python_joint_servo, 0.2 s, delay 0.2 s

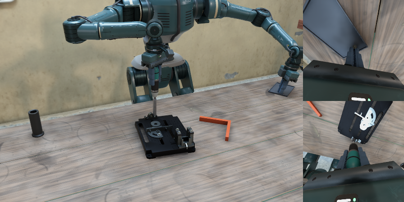R joints 84 57 -84 123 -93 92 36, 376 -212 198, 1 0 -100, 50 -87 0, 30. L joints 25 77 -47 81 -87 71 68, 360 502 19, -6 -20 -98, 95 -32 0, 4. Torso joints 396. Base. Camera 1364 -634 655, -82 34 -45, 38 92 0
right.servo_j([1.460, 0.991, -1.459, 2.150, -1.616, 1.612, 0.632])
right.gripper.move(0.030)
left.servo_j([0.434, 1.341, -0.820, 1.415, -1.521, 1.244, 1.184])
left.gripper.move(0.004)
torso.move(0.396)
base.move(0.000, 0.000, 0.000)

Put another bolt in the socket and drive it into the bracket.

right.servo_j([1.459, 0.985, -1.461, 2.158, -1.621, 1.612, 0.646])
right.gripper.move(0.000)
left.servo_j([0.433, 1.338, -0.821, 1.411, -1.523, 1.244, 1.181])
left.gripper.move(0.000)
